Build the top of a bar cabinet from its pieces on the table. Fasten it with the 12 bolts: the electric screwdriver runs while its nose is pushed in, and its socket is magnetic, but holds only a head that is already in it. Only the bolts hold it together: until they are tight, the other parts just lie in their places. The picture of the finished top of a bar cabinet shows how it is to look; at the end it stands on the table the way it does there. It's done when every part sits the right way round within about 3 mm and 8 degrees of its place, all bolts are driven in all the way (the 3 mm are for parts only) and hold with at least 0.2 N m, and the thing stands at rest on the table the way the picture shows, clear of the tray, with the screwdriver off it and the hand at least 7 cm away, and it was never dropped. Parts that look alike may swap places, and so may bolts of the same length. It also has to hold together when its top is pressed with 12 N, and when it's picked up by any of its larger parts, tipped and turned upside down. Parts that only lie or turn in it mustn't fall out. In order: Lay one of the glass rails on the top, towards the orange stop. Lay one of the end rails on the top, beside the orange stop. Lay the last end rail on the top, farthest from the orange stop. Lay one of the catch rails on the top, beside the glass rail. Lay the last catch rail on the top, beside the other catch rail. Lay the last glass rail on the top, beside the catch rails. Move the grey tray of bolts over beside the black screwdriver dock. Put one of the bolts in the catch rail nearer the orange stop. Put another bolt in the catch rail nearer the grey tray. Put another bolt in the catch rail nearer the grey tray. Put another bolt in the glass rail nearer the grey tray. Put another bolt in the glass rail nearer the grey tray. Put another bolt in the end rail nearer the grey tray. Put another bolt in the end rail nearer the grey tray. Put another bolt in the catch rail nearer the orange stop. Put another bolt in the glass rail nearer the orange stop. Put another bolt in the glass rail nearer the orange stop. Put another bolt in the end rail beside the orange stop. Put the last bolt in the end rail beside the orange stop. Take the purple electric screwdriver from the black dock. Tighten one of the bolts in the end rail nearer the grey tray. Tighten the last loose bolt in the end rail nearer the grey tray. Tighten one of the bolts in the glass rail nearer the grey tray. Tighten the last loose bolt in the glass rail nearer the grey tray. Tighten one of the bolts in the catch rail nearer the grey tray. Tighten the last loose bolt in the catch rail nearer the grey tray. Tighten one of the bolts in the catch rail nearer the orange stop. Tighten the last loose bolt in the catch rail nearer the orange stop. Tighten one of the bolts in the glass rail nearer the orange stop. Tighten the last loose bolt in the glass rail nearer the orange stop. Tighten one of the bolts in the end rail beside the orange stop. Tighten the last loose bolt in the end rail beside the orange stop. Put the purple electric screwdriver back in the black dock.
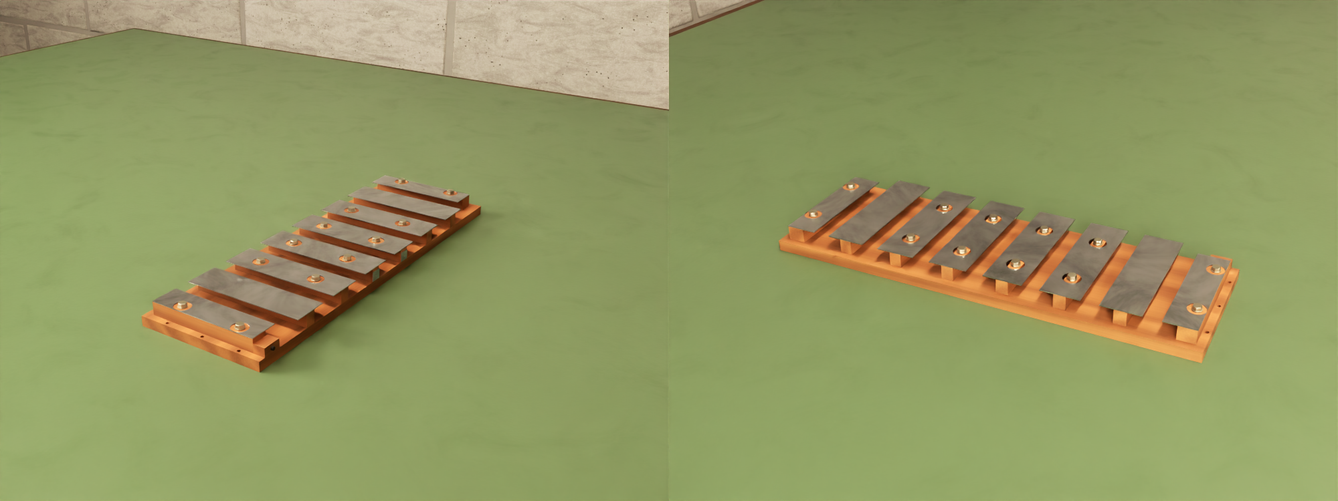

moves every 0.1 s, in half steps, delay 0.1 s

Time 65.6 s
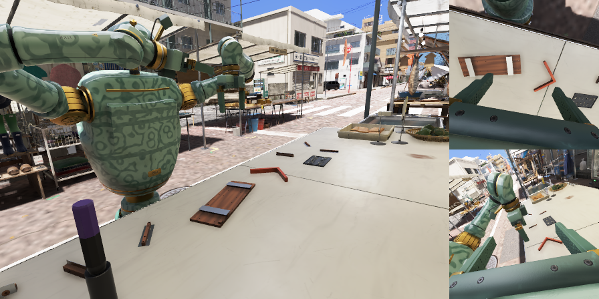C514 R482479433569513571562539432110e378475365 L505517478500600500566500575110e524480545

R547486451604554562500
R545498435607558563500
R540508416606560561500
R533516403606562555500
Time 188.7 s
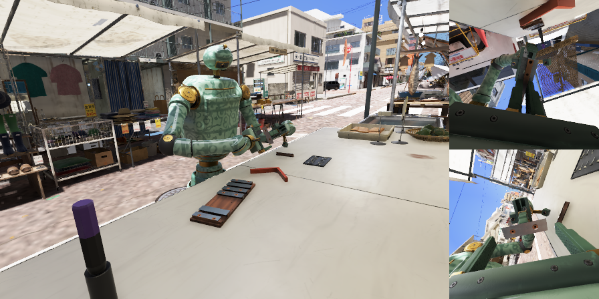C514 R545556534565500576538587467109e437550489 L549556541435500424565449444008e551579641

hold
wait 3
R501500504
R503500507
R508500514
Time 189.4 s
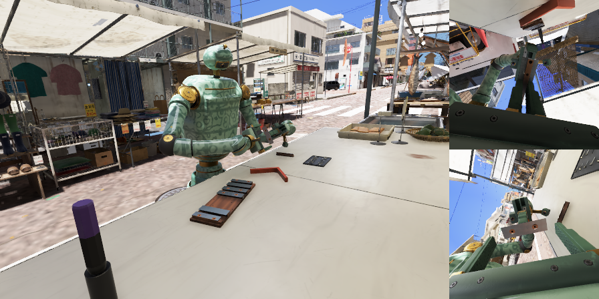C514 R545556534565500576538587467109e437551489 L549556540435500424565449443008e551579641

R510500520
R513498521
R514498520
R514500518
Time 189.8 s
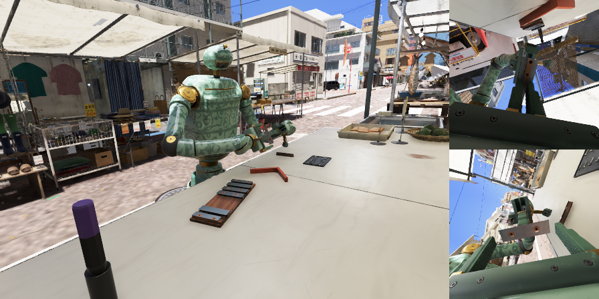C514 R548556539565500576538587467109e440552489 L549556541435500424565449443008e551579641

R510500515
R509500512
R506500509
R504500505
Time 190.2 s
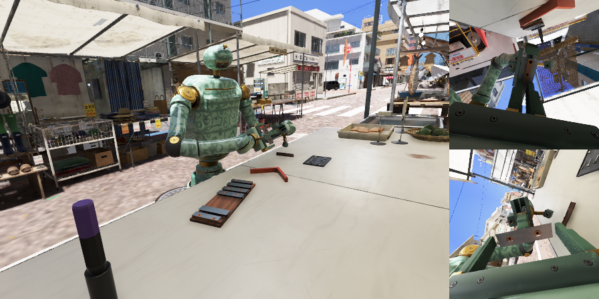C514 R550556541565500576538586467109e442553490 L549556541435500424565449443008e551579641

hold
hold
R498498501500502500460
R498498501500502500460
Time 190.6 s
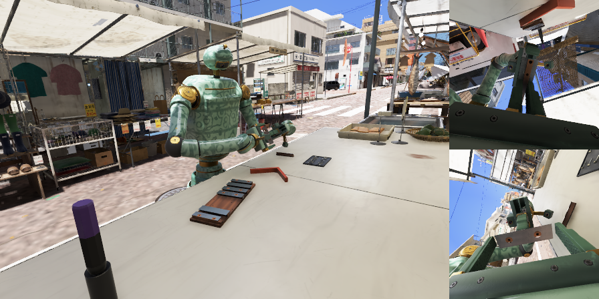C514 R551556542566500575538587467101e443553490 L549556541435500424565449443008e551579641

R498500501500500500460
R501498502500500500490
R501498502500500500490
R498498501500500500490
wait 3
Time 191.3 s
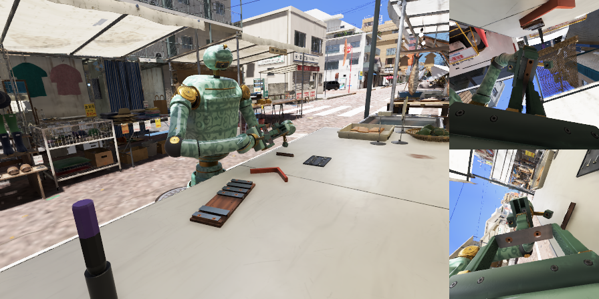C514 R551556542566500575537587467096e442553490 L549556541434500425565449443008e551579641

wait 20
L500500500500500500521
hold
hold
hold
